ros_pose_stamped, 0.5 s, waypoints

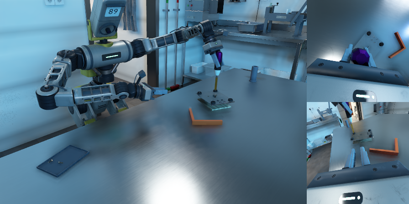R 457 51 113, 26 95 -18, 97 -26 0, 16. L 521 397 191, 51 5 -86, 9 -100 0, 32. Base. Camera 1217 -691 521, -68 61 -40, 67 75 0
right_pose: {position: {x: 0.4573, y: 0.0505, z: 0.1135}, orientation: {x: -0.609, y: -0.468, z: -0.509, w: 0.389}}
right_gripper: {position: 0.0162}
left_pose: {position: {x: 0.5212, y: 0.3966, z: 0.1913}, orientation: {x: -0.964, y: -0.043, z: -0.263, w: 0.014}}
left_gripper: {position: 0.0324}
base: {forward: 0.0000, left: 0.0000, turn_left: 0.000}

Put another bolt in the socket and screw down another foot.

right_pose: {position: {x: 0.4608, y: -0.0057, z: 0.1085}, orientation: {x: -0.696, y: -0.396, z: -0.428, w: 0.419}}
right_gripper: {position: 0.0122}
left_pose: {position: {x: 0.5211, y: 0.3967, z: 0.1862}, orientation: {x: -0.964, y: -0.043, z: -0.263, w: 0.011}}
left_gripper: {position: 0.0224}
